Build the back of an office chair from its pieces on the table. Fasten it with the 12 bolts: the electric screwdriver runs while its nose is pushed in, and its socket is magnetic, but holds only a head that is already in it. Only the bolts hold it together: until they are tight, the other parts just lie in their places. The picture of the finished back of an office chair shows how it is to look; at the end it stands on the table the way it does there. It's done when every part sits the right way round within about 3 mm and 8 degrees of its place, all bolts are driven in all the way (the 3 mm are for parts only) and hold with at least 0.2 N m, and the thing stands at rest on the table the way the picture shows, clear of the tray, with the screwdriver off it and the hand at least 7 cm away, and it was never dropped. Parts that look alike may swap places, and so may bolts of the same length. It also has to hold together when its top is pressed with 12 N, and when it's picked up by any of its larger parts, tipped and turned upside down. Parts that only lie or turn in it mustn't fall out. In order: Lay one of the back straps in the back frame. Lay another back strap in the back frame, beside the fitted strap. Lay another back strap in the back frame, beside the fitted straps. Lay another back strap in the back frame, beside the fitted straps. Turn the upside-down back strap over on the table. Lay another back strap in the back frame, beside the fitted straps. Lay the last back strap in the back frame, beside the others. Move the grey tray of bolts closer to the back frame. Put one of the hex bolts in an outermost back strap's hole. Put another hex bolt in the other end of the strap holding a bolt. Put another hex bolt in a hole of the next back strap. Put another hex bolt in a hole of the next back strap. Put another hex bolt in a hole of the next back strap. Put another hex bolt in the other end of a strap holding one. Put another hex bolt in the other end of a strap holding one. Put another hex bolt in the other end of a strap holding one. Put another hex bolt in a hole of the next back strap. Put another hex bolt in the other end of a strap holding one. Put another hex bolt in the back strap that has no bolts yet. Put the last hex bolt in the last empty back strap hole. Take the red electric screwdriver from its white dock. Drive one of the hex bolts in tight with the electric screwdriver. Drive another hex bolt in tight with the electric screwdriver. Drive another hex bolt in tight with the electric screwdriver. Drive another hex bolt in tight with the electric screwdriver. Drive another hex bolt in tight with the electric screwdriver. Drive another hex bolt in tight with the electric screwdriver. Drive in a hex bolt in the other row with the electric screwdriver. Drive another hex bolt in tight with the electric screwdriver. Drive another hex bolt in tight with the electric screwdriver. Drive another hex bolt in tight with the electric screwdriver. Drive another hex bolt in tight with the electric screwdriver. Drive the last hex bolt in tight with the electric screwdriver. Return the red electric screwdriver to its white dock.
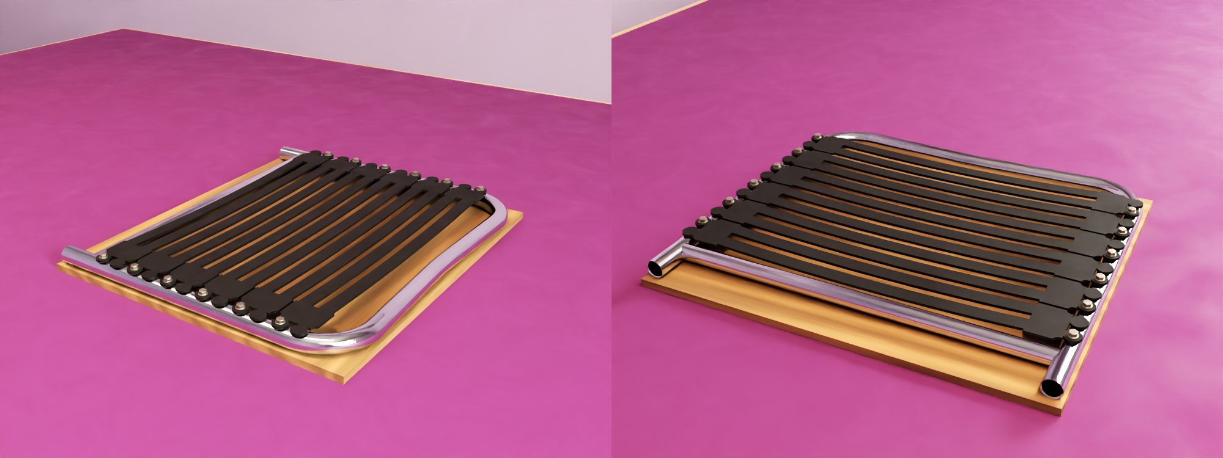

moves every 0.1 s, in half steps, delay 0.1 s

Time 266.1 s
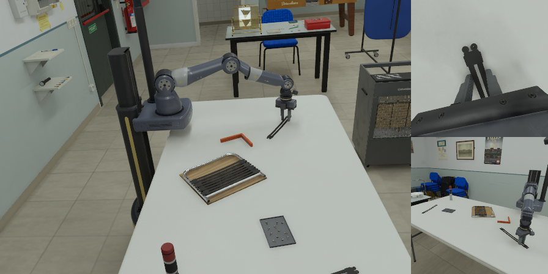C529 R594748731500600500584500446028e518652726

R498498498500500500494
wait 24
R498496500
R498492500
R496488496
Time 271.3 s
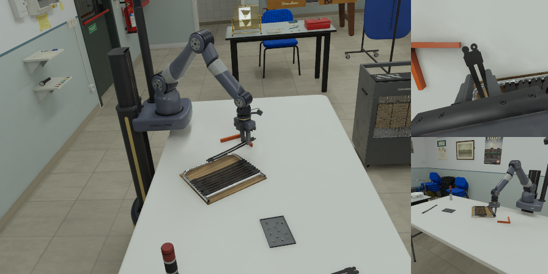C529 R527732647500600500559500419027e485607679

R445498424500510500500
R445500428500510500500
R451504438498510500500
R462504452498508500500
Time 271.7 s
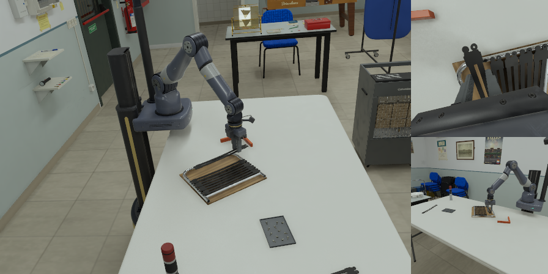C529 R515732631500600500553500415027e478608670

R473504469500506500500
R483502483
R492500492
hold
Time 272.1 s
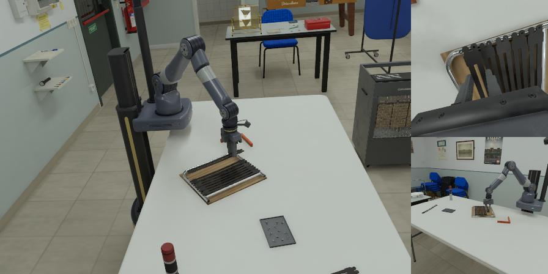C529 R510733624500600500550500413027e474609665

hold
hold
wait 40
R496514502
R492534502
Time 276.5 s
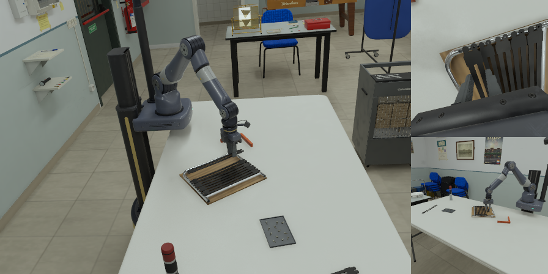C529 R510733624500600500550500413027e474609665

R492540502
R496528502
R498518502
R498510502
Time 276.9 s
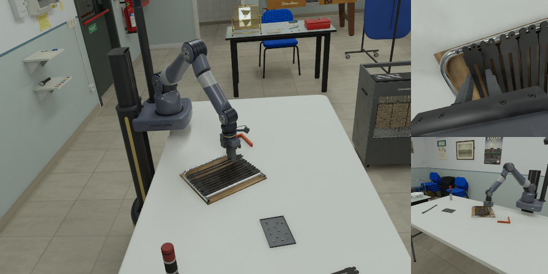C529 R508741625500600500550500413027e476613663

R498504502
R496502502
hold
hold
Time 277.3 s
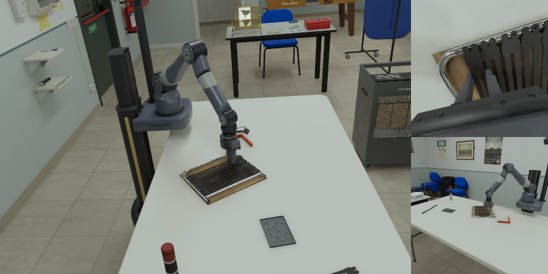C529 R508742625500600500550500413027e476614662

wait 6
R498500500500500500514
R498500500500500500504
hold
hold
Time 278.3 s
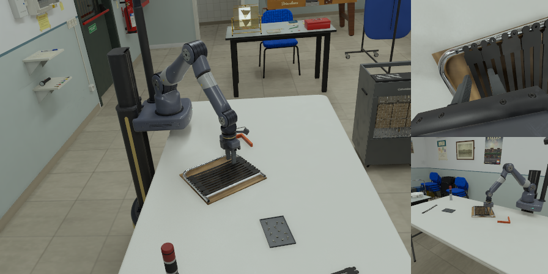C529 R508742625500600500550500413033e476614662

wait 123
R500498500
R500492502
R500486502500500500513
R508478504500502500500
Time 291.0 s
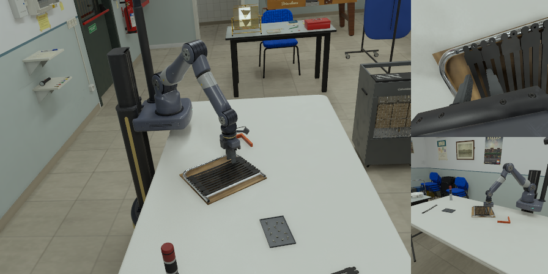C529 R508741625500600500550500413031e476614662

R522470507500504500500
R547468514500506500500
R569472523500508500500
R585480528500510500500
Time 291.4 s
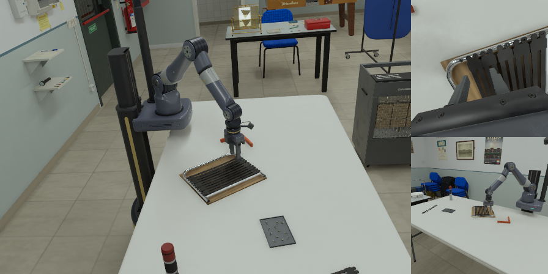C529 R516735627500600500547500412044e477612665

R593488532500512500500
R592494534500512500500
R590496536500512500500
R590500534500510500500
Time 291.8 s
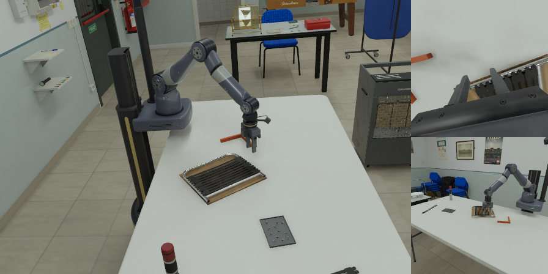C529 R536733634499600500539500408044e486615671

R593502532498510498500
R597502532498512498500
R595502530500512498500
R579506527500510498500
